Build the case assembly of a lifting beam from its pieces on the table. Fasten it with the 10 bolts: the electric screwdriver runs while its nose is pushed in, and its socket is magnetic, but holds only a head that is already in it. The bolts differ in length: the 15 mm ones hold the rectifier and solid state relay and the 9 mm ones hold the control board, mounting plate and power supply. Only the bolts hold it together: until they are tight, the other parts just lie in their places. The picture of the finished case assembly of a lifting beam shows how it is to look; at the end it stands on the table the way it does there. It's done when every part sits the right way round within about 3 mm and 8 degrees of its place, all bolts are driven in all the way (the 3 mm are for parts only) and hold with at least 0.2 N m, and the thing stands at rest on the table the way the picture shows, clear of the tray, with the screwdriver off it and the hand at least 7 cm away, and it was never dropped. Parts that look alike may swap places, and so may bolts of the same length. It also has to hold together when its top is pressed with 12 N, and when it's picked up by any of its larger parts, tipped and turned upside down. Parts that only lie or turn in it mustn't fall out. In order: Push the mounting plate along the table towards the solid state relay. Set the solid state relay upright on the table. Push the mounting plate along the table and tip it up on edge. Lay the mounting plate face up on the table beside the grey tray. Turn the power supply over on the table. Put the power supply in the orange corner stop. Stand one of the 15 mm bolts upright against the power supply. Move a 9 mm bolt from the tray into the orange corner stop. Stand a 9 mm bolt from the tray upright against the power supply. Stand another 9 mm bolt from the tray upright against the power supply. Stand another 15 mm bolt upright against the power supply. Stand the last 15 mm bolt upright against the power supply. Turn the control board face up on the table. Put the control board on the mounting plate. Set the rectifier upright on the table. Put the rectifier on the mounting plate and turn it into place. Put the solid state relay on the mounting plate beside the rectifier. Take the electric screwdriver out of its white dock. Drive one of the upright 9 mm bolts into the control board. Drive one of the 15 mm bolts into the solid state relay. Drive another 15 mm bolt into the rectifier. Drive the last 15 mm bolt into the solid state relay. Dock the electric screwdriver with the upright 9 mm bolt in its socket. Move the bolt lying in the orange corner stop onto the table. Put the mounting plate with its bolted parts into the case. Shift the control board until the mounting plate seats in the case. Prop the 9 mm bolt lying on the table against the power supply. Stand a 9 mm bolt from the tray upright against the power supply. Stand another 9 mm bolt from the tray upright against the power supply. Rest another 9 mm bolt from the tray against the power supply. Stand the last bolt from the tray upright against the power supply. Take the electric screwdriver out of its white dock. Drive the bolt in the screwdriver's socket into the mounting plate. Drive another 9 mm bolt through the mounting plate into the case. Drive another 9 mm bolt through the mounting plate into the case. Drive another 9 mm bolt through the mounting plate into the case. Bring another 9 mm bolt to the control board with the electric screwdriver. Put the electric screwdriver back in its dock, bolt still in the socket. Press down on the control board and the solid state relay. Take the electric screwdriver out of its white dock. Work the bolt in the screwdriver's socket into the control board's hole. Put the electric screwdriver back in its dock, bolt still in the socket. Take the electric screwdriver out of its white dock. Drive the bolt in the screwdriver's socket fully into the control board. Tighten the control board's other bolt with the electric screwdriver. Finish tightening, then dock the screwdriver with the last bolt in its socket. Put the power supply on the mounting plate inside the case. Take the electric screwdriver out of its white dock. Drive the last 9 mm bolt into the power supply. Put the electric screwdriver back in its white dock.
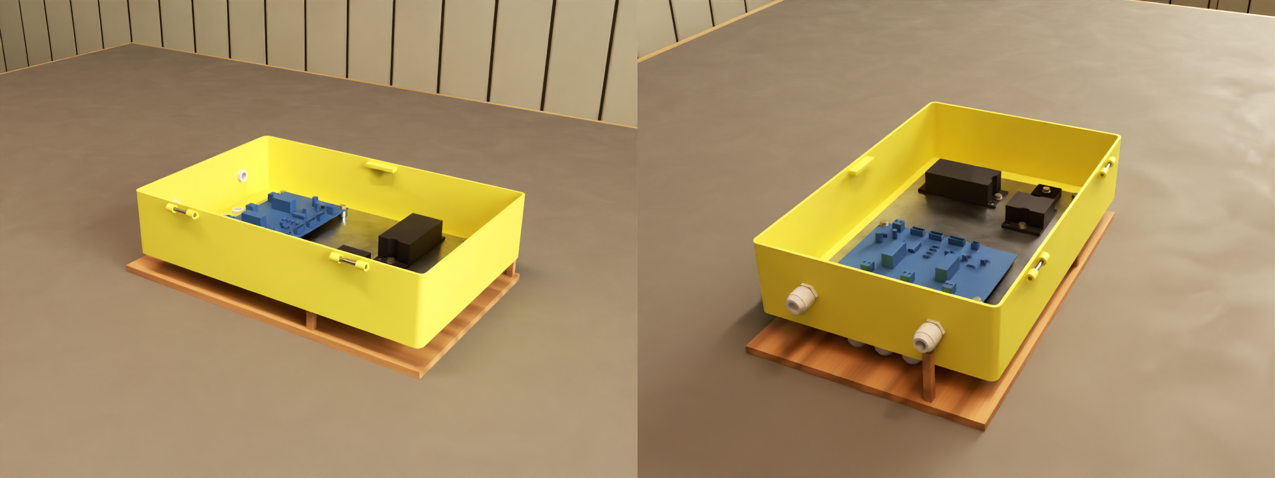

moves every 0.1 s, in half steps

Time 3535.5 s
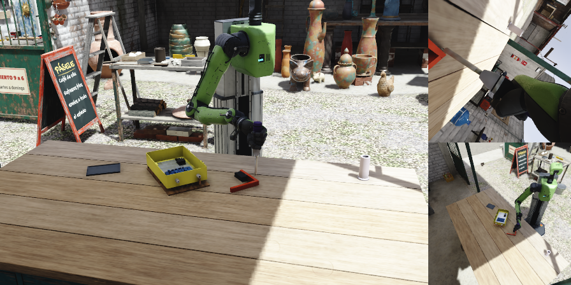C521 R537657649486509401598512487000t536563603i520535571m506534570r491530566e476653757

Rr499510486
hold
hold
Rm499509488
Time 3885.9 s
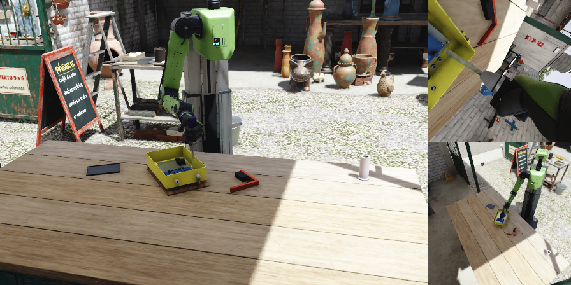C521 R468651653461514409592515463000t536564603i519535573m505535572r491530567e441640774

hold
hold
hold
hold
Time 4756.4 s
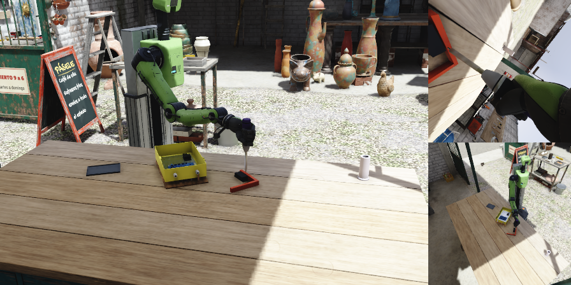C521 R530656657511512401598517512000t536565601i520536571m506535570r491531566e450653752

Rm501508488
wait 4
Rm500508488
hold
hold
hold
Rm499508488
hold
hold
hold
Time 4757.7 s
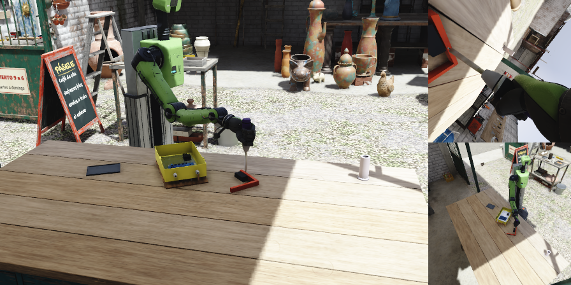C521 R530656657511512401598517512000t536565601i520536571m505535570r491531566e450653752

hold
hold
hold
hold
hold
hold
Rm500508487
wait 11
Rm501508488
hold
hold
hold
hold
Rm500508488
hold
hold
hold
hold
Rm499508488
Ri501509483r498512485
hold
hold
hold
hold
hold
R502494504
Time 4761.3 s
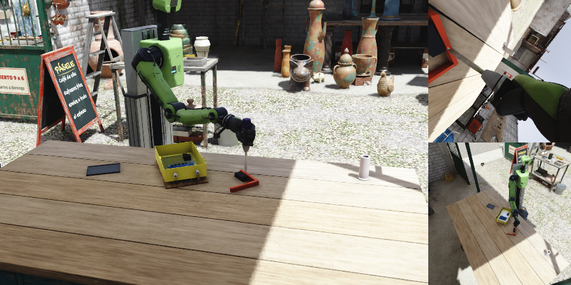C521 R530656657511512401598517512000t536565601i519536571m505535570r491531566e450653752

R502486504
R501474502m500508488r499512485
R499458503
R498442501
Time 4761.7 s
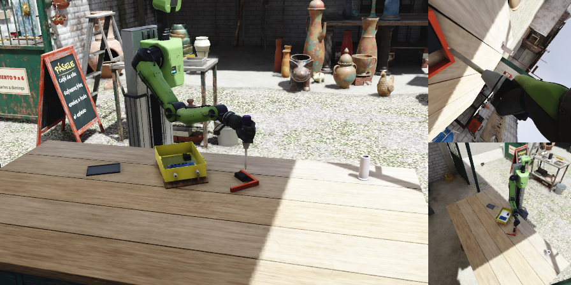C521 R530652657510512401598517512000t536565601i519536571m505535570r491531566e451652751

R496426500502502499500i502509483
R486420489503504501500
R461430470503510501500m501508488
R438446452504514503500
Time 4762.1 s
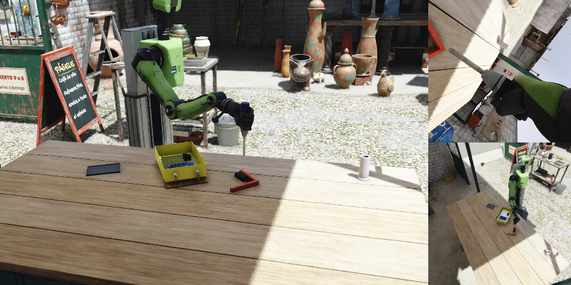C521 R527637654507512401598517509000t536565601i520536571m505535570r491531566e451648747

R421466445504516503500
R415474443504518503500
R414482444504518503500r499512485
R412484444503518501500
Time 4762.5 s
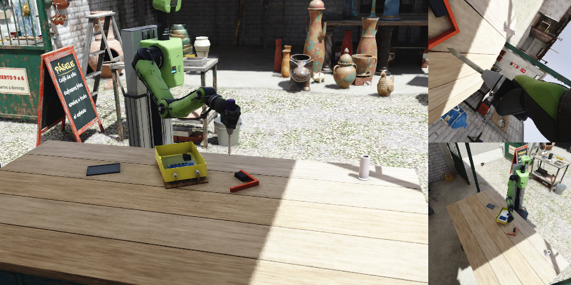C521 R509632642495514401598519497000t536565601i520536570m506535570r491531566e444644740

R411488447503518501500
R408488451503518501500
R407488453503518501500m500508487
R406490456503518501500
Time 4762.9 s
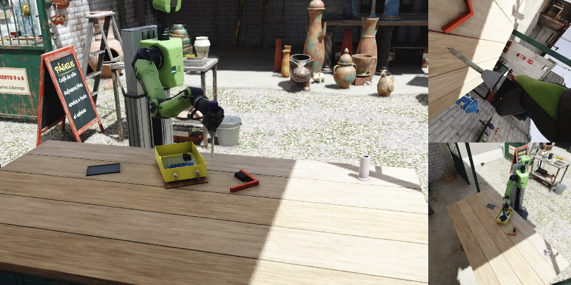C521 R490630631482514403597520485000t536565601i520536570m506535570r491531566e435642734

R404492457503518501500
R405494459503518501500
R404494461502518499500m499508488
R403494464500518500500
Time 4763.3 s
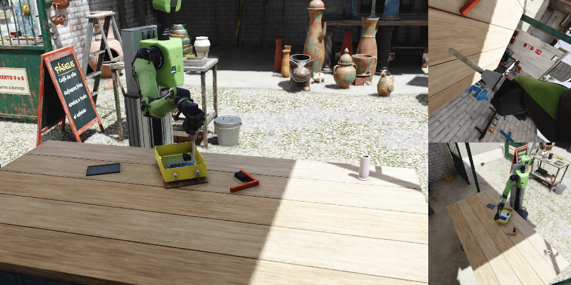C521 R473629623471515406594521474000t536565601i520536570m506535570r491531566e425640730

R402494467500518500500
R401494469500518500500
R400496472499518498500
R401496474499516498500
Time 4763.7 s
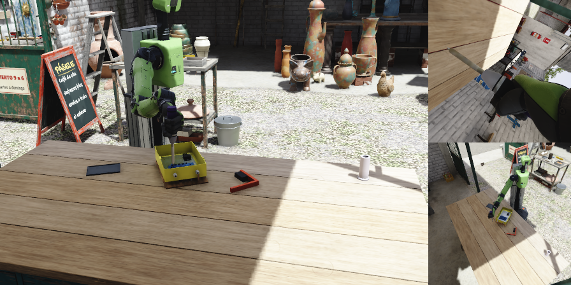C521 R449629615458514410590520461000t536565601i520536570m505535570r491531566e415637727

R403496477497516499500
R409496481497514499500m500508488
R418498486499512498500
R431498490499510498500
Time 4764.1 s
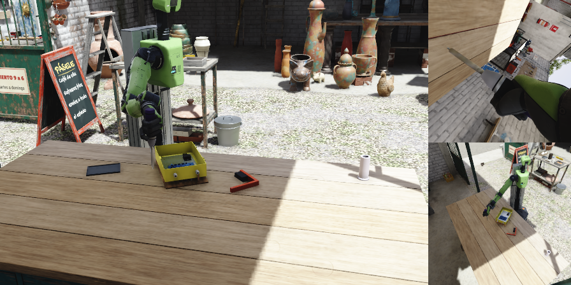C521 R430628610449512415585519451000t536565601i520536570m505535570r491531566e404635726

R446498493499508498500i502509483
R461498496499506498500
R479498499
hold
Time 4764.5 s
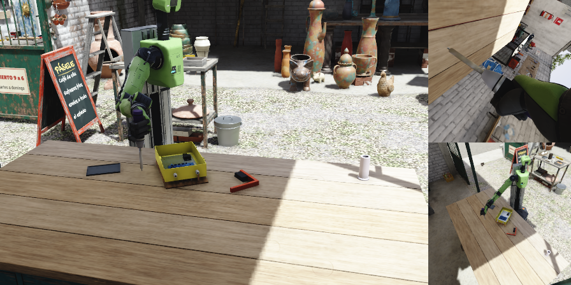C521 R420629609445512417583517447000t536565601i520536570m505535570r491531566e399634726

Rm501508488
hold
hold
B500500502
R519498502501498497500 B500500512
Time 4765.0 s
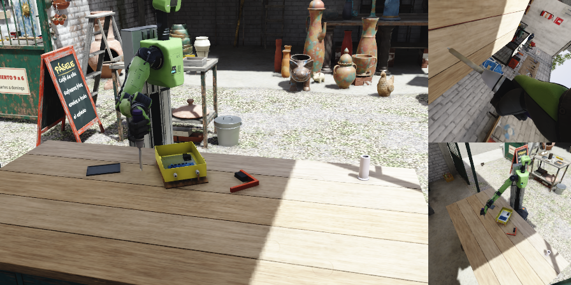C521 R420629609445511417583517447000t536565601i520536570m506535570r491531566e399634726

R548498504501492497500m500508488 B500500528
R588498505504486498500 B500500545
R613496511504484498500 B500500558
R611494516504484498500 B500500568
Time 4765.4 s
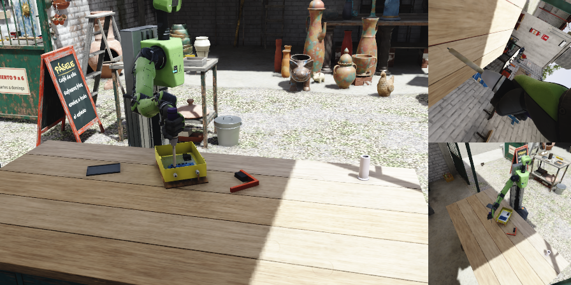C521 R461629612462513408592517464000t536565601i520536570m506535570r491531566e422635725

R590496522502486499500 B500500573
R560496520502490499500 B500500573
R531498514 B500500569
R502498504 B500500562
